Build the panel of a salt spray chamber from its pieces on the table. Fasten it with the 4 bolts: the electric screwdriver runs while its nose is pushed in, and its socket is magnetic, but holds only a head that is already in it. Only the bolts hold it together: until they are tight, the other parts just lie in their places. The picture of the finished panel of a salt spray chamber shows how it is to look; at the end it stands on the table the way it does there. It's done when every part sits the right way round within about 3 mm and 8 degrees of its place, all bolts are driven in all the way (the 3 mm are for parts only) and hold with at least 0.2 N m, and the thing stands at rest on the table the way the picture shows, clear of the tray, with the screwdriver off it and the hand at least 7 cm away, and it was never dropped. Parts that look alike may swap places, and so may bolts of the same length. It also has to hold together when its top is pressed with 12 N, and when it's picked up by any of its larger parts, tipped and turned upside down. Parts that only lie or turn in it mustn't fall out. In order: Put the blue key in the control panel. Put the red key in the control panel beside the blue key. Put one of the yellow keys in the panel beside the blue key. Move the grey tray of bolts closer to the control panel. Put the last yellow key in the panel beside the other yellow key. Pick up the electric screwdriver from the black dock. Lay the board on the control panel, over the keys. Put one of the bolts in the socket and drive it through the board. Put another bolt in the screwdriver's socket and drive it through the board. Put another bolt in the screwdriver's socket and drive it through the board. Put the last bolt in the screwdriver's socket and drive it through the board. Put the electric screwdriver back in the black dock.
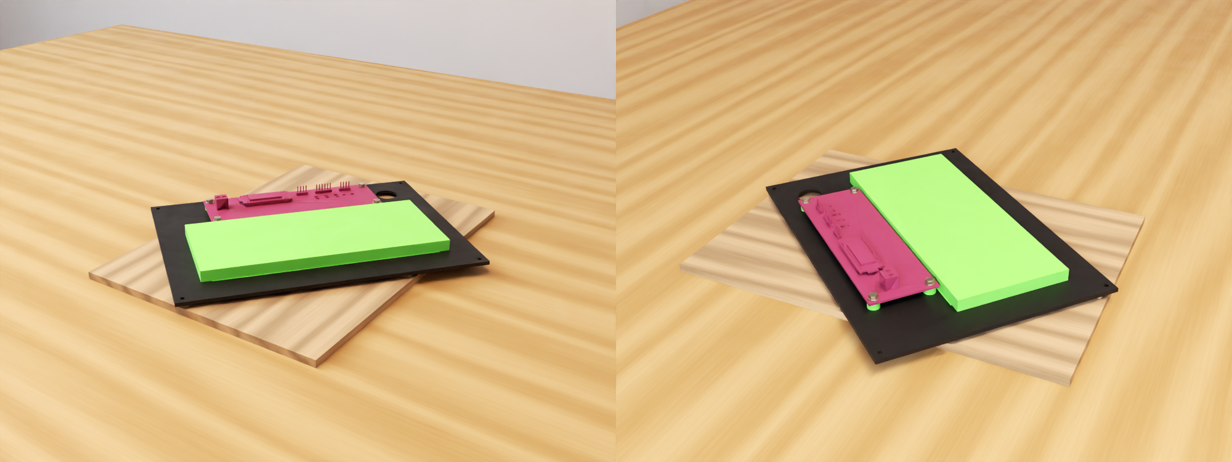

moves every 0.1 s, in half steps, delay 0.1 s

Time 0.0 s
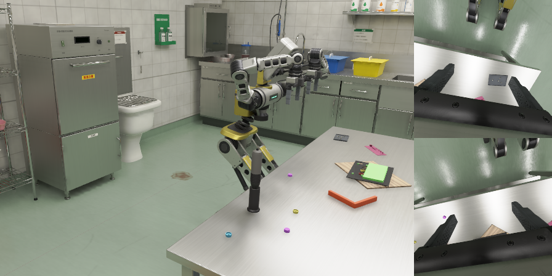C519 R611604711500600500556500583110e542566719 L653604777500600500556500583110e681582835

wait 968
R500498500 L500498500
R500488500e500488500 L500488500
R500476500e500474500 L500476500e500476500
R500464500e500464500 L500464500e500464500
R500456500e500454500 L500456500e500454500
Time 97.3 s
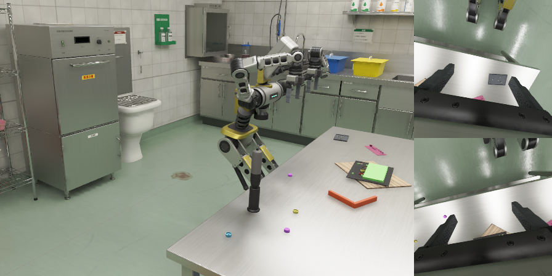C519 R611601711500600500556500583110e542564719 L653601777500600501556500583110e681579835

R500446500e498444499 L500446500e500444500
R500438500e499436497 L500440500e503438499
R500434500e499428494 L500434500e506432499
R500432500e496422492 L500432500e508426498
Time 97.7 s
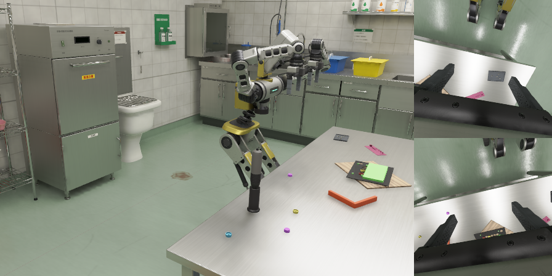C519 R611590711500600500556500583110e542553720 L653589777500600500556500583110e680568835

R500430500e495416487 L500430500e512424496
R500432500e492412483 L498432499e518424495
R502438501e490412479 L498436499e523424494
R500446500e488414472 L500444500e528430495
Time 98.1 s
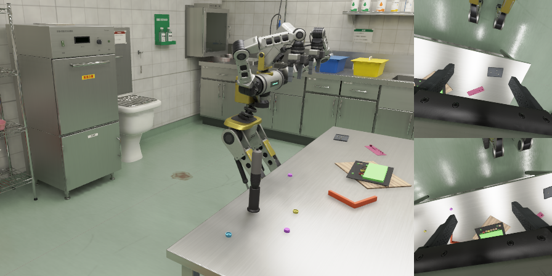C519 R611574711500600500556500583110e543541723 L653574777500600500556500583110e678554836

R500452500e486418471 L500452500e532438493
R500462500e484426470 L500462500e533448491
R500474500e485438468 L500474500e533460491
R500488500e486454471 L501488498e530472491
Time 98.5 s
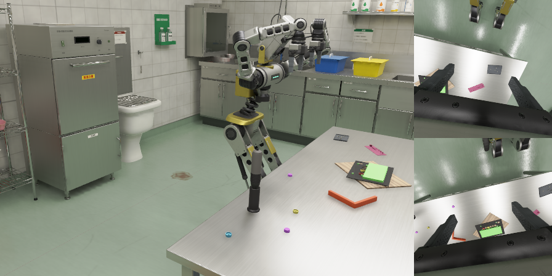C519 R611564711500600500556500583110e544530723 L653564777500600500556500583110e678543836

Re490468476 Le524484492
Re492482483
L500500500
hold
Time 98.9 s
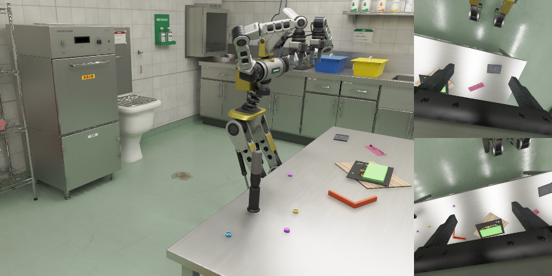C519 R611562711500600500556500583110e542525719 L653562777500600500556500583110e681540835

hold
hold
hold
hold
R498500496500502500500
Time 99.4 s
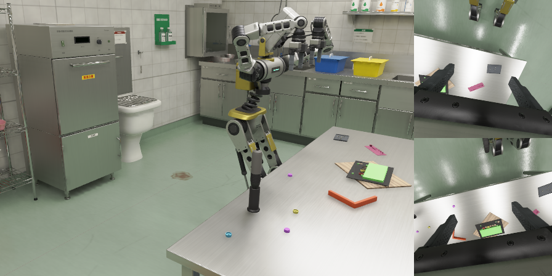C519 R611562711500600500556500583110e542525719 L653562777500600500556500583110e681540835

R491500492501506498500
R482500488501512498500
R474500485501516498500e476506503
R469502481502520497500
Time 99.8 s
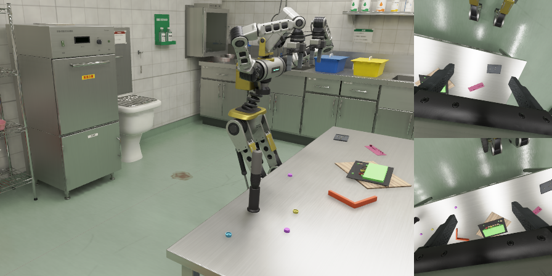C519 R609563709501600501561499579110e540526719 L653562777500600500556500583110e681540835

R464506478502524497500e466514504
R459510475505526496500
R455512474506530495500e458524501
R452518475508532496500
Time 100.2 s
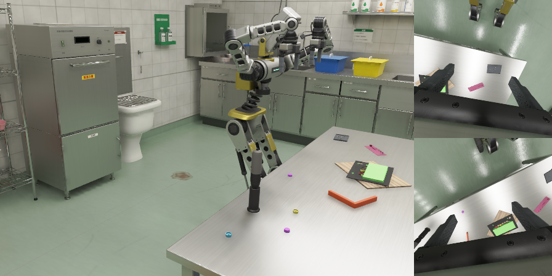C519 R599565703505600504577494564110e530531719 L653562777500600500556500583110e681540835

R450522478509534497500e456532501
R451530479512534496500
R455536484515534496500e458546498
R460542487517534497500
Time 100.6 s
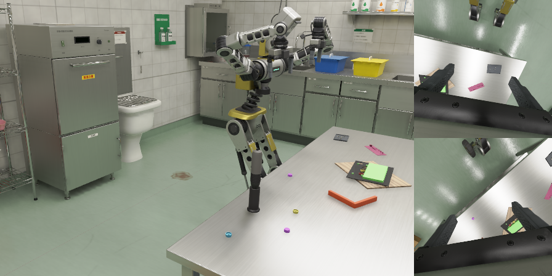C519 R590570699510599510588487545110e522537719 L653562777500600500556500583110e681539835

R467546492518532498500
R475552498520530499500
R485556504522528500500e481564485
R496556509523524501500e492568480
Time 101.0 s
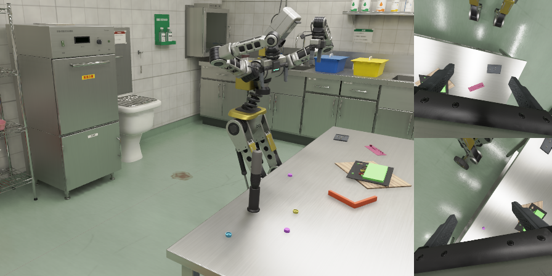C519 R583581698515597521596481520110e515549717 L653562777500600500556500583110e681540835

R505556513524518504500e501566477
R514554519520516506500e510562475
R525550524519514508500e518558474
R535544524515514510500e529554469
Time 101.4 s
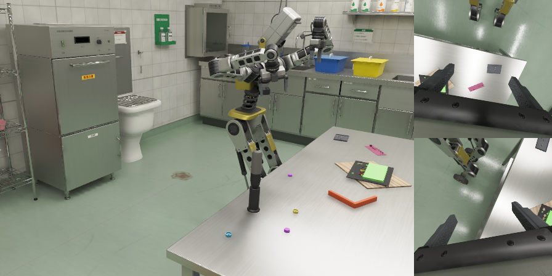C519 R585593701516592534598482502110e515564712 L653562777500600500556500583110e681540835

R542538516511514512500
R551528510507518512500e546538468
R556522507504522512500e550530469
R557514505498522513500e554518471 Le501504498
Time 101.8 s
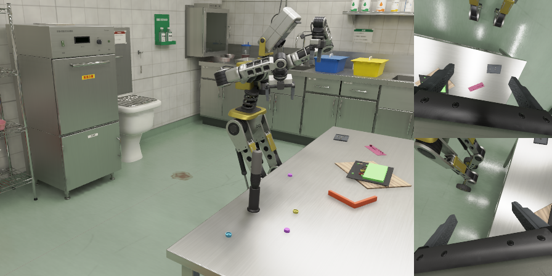C519 R595600705513591540599491489110e523574706 L653562777500600501556499583110e681540835

R558510503493522514500
R565498503489524517500e568496471
R566492506486522517500e567480476 Le500498500
R554496506485520514500
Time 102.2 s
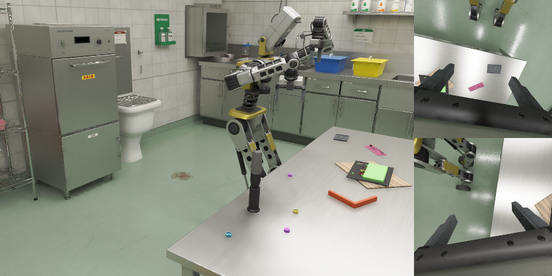C519 R608601706508594533596501474110e535577700 L653562777500600501556499583110e682539835

R547490503483520510500e551480486
R542488502482518509500e544470492 Le500498500
R536488500482518509500e539468495
R532486500483518508500
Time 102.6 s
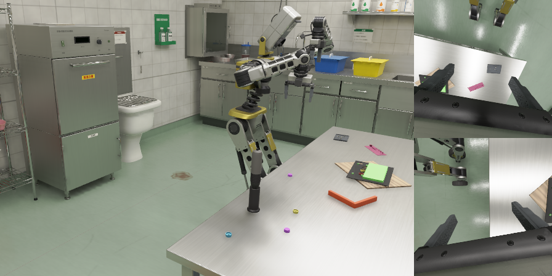C519 R618600706504598520591505460110e547572697 L653562777500600501556499583110e682539835

R527482499482516505500e533470498
R523486499482514505500
R518488498485512504500e521472502
R514490497489510502500
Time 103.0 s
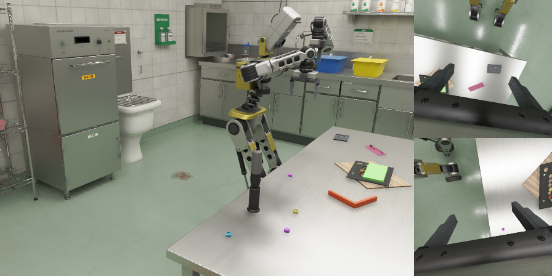C519 R623597706501600507586503449110e555566696 L653562777500600500556500583110e682540835

R511488498490506500500
R508494498494504501500
R504498498497502501500
Re499492502
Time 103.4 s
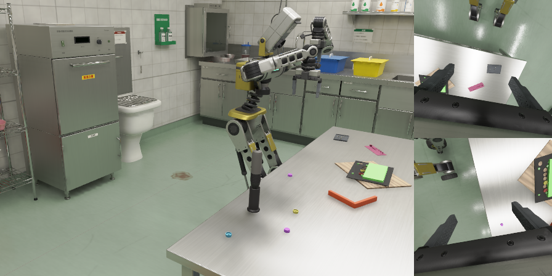C519 R626595706500600500583500444110e558563697 L653562777500600500556500583110e681540835

hold
R499498502500500500500
hold
hold
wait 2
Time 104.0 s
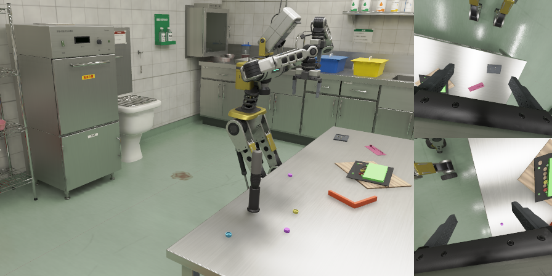C519 R626595706500600500583500444110e557562697 L653562777500600500556500583110e681540835

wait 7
B500500499
R498500499500502500500 L498500499 B500500494
R491500496500504500500 L495500494500502500500 B500500487
R478500493500504500500 L492500487500506500500 B500500479
R472500491500506500500 L488500485500506500500 B500500472
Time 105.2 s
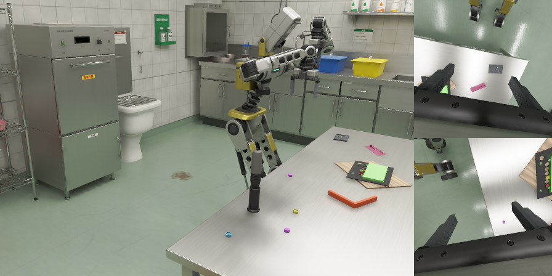C519 R621595704500600500581500441110e554562697 L651562774500600500559500581110e681540832

R472500491500506500500 L487500484500506500500 B500500465
R473500494500506500500 L487500484500506500500 B500500458
R473500494500506500500 L487500487500506500500 B500500451
R472500495500506500500 L487500487500508500500 B500500445
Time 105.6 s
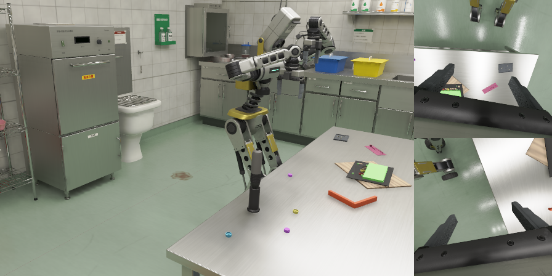C519 R601595699500600500570500429110e536564702 L642562764500600501571500570110e679540819

R473500496500506500500 L486500488500508500500 B500500439
R477500499500506500500 L487500491 B500500434
R478500500500506500500 L487500491498504499500 B500500430
R479500503 L488500492498504499500 B500500426
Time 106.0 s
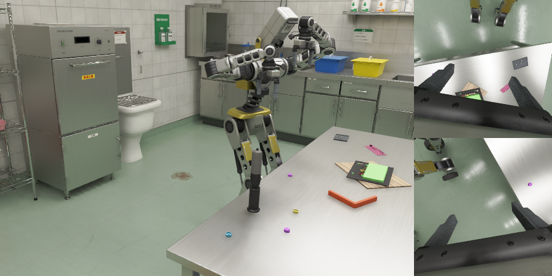C519 R572595698500600500552500414110e510565714 L627562751500600501585500552110e674540799

R483500503500504500500 L490500493500504500500 B500500423
R486498503500504500500 L491500496500504500500 B500500420
R488498504 L492500497 B500500418
R491500503500502500500 L494498498500502500500 B500500417
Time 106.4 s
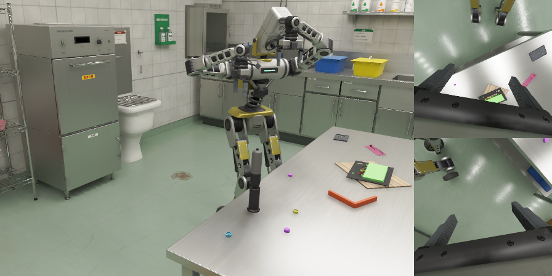C519 R539595705500600500527500404110e484566735 L606562742501600500596499527110e664539777

R493500503 L496500499500502500500 B500500417
B500500417
L500500500 B500500418
B500500420
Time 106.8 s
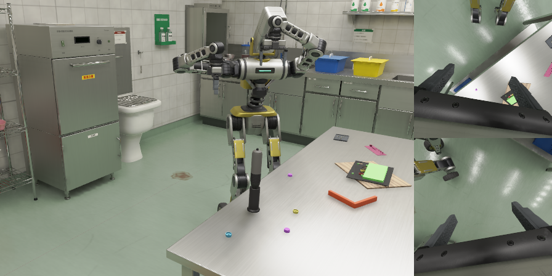C519 R510595720500600500501500400110e464567764 L584562738501600500600499501110e648539757

R504500498 L503500499 B500500422
R506500495 L507500500500498500500 B500500425
R508500491502498501500 L507500500 B500500429
R510500490502496501500 L510500500500496500500 B500500433
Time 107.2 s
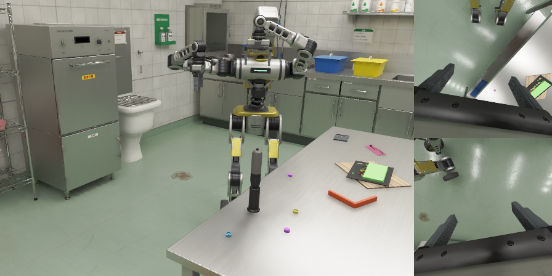C519 R488595738500600500478500402110e454566792 L565562739501600500598499479110e631539743

R511500488500496500500 L511500498 B500500438
R512500486500496500500 L512500496500496500500 B500500444
R513500485500496500500 L513500495500494500500 B500500450
R514500480500494500500 L516500494500494500500 B500500456
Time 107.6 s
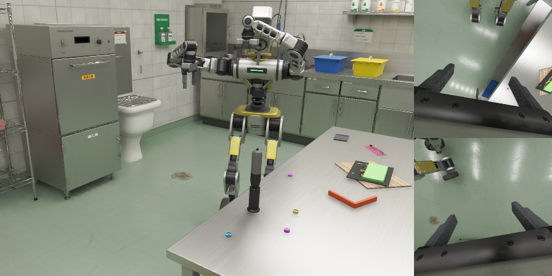C519 R477595753500600500464500407110e451566814 L552562743501600500593499464110e617540734

R514500480500494500500 L516500494500494500500 B500500463
R515500479500494500500 L516500494500494500500 B500500471
R514500476500494500500 L519500494500494500500 B500500478
R515500474500494500500 L520500492502494501500 B500500485
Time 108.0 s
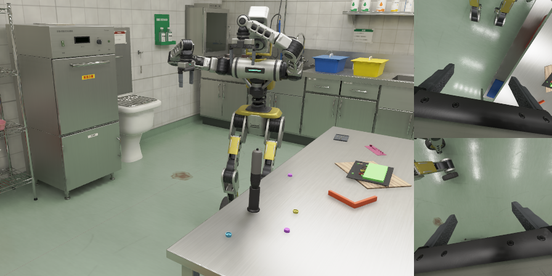C519 R472595760500600500458500409110e451564824 L547562745501600500591499459110e610540730

R515500474500494500500 L518500491502494501500 B500500493
R515500474499494502500 L517500492500494500500
R512500479499494502500 L516500494500494500500
R509500487500496500500 L511500495
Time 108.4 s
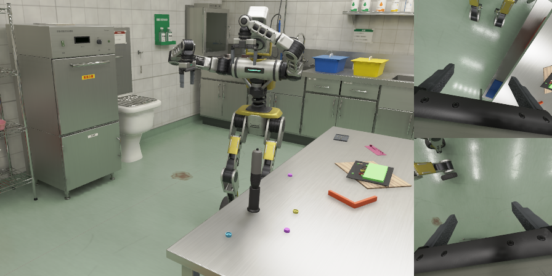C519 R475595756500600500461500408110e452563822 L550562744501600500592500461110e611540727

hold
R501500498
hold
L502500501
hold
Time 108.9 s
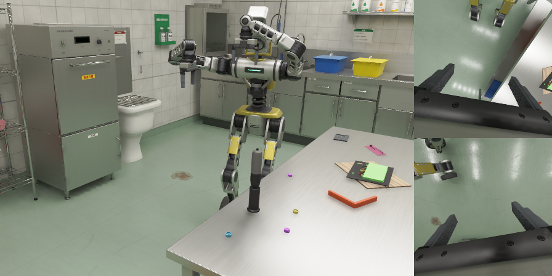C519 R475595755500600500462500407110e453563820 L551562743500600500593500462110e613541727

R500500500 L500500500
hold
L500500500
hold
B504500499
R499500502 B510500498
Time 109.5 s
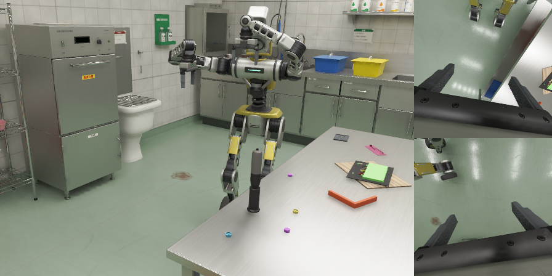C519 R475595755500600500462500407110e453563820 L551562743500600500592500462110e613541727

R497502501 L497502498 B517500497
R497502501 L496502499 B524500496
R498500503500502500500 L496500499500502500500 B530500494
R498500503 L496500499 B536500493
